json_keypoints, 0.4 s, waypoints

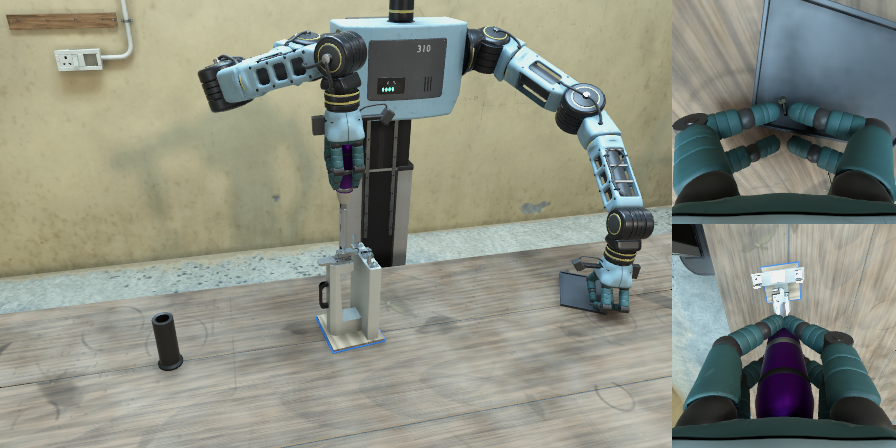R 489 -244 351, 0 4 -100, 100 -1 0, 0, tips 20 -7 130, 19 5 131, -19 8 129, -19 -8 129. L 530 356 -5, -1 -2 -100, -94 35 0, 6, tips 19 11 109, 19 -11 109, -19 -11 109, -19 11 109. Base. Camera 1326 -447 709, -87 19 -46, 22 98 0
{"right": {"points": [489.3, -248.5, 470.4, 478.9, -244.1, 350.6, 498.9, -244.2, 350.5], "thumb": [20.1, -6.8, 129.5], "index": [18.6, 5.5, 131.0], "middle": [-18.6, 7.6, 128.6], "ring": [-18.6, -8.3, 129.2]}, "left": {"points": [531.6, 358.5, 114.6, 517.9, 360.4, -5.3, 542.3, 351.4, -5.4], "thumb": [18.6, 11.1, 108.8], "index": [18.6, -11.1, 108.5], "middle": [-18.6, -11.1, 109.2], "ring": [-18.6, 10.8, 108.5]}, "base": [0.0, 0.0, 0.000]}

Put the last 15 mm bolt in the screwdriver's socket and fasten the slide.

{"right": {"points": [490.0, -249.0, 471.4, 479.4, -244.6, 351.5, 499.4, -244.7, 351.4], "thumb": [18.8, 1.4, 125.9], "index": [18.6, -10.2, 122.6], "middle": [-18.6, -2.4, 124.5], "ring": [-18.6, 3.0, 124.2]}, "left": {"points": [531.4, 357.4, 111.5, 520.6, 358.4, -8.4, 539.3, 351.5, -8.5], "thumb": [18.6, 6.8, 109.2], "index": [18.6, -6.8, 109.1], "middle": [-18.6, -6.1, 109.2], "ring": [-18.6, 6.8, 109.5]}}
